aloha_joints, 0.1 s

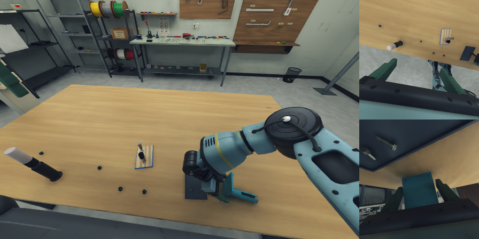R joints 109 1 -134 93 -85 95 12, 363 -170 33, -14 -74 -66, 98 -19 0, 83. L joints 21 121 20 101 125 -100 20, 374 455 462, 0 0 -100, 0 -100 0, 110. Torso joints 444. Base. Camera 174 9 602, 72 8 -69, 11 -99 0
[0.372, 2.115, 0.342, 1.757, 2.174, -1.742, 0.341, 1.00, 1.910, 0.026, -2.332, 1.628, -1.479, 1.649, 0.205, 0.75, 0.444, 0.000, 0.000, 0.000]

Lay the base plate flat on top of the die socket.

[0.371, 2.115, 0.342, 1.757, 2.174, -1.742, 0.341, 1.00, 1.910, 0.026, -2.332, 1.629, -1.478, 1.650, 0.206, 0.57, 0.444, 0.000, 0.000, 0.000]
